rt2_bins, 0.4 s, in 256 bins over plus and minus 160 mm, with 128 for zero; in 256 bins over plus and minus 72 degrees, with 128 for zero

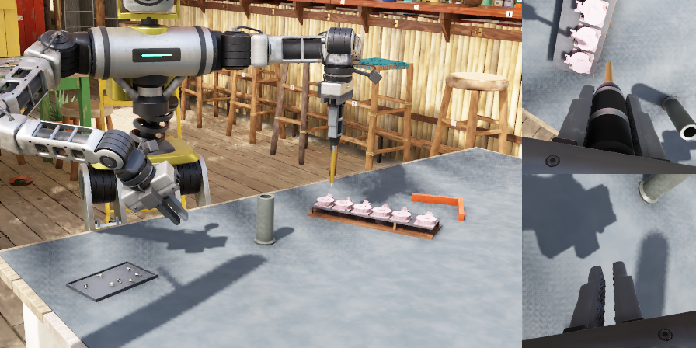R 441 -41 94, -12 63 -77, 45 72 53, 10. L 355 364 231, 0 0 -100, 70 -71 0, 30. Base. Camera 1734 -404 589, -88 37 -29, 38 92 2

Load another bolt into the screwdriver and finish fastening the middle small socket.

0 150 101 116 103 109 162 232 125 183 108 128 128 128 255 128 128 128
